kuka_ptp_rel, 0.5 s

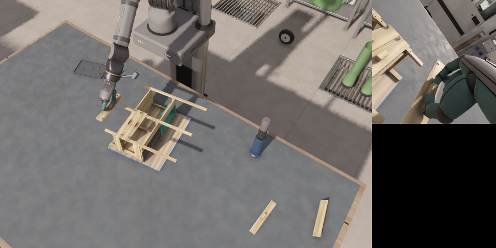R joints -17 32 -2 102 -44 10 50, 570 131 157, 5 -4 -100, 99 12 5, 6, tips 14 26 90, 15 52 91, 5 38 53. Torso joints 565. Base. Camera 1060 824 1138, -49 -33 -81, -57 82 1

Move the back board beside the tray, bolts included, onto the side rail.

PTP_REL {A1 -2.24, A2 0.71, A3 1.62, A4 -3.55, A5 1.66, A6 4.45, A7 0.98}
GRIP(0.0)
